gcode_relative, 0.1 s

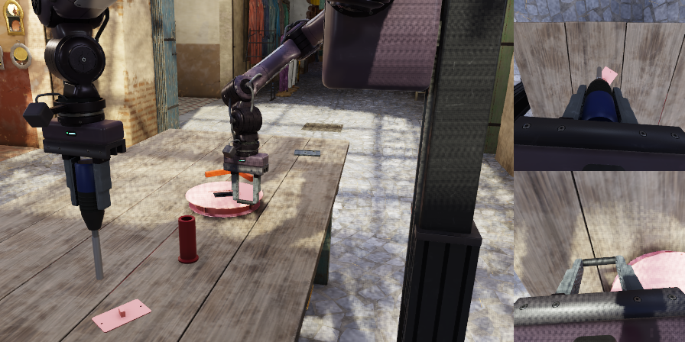R 354 -187 850, 0 2 -100, 99 -13 0, 47. L 447 342 1028, 0 0 -100, 100 -8 0, 37. Base. Camera 39 896 1273, 24 -92 -30, -97 -26 1

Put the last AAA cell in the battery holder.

T1 G91 G1 X12.7 Y-17.1 Z-0.4 A0.0 B0.0 C3.9 S41.7
T2 G91 G1 X0.0 Y0.0 Z0.0 A0.0 B0.0 C0.0 S0.1
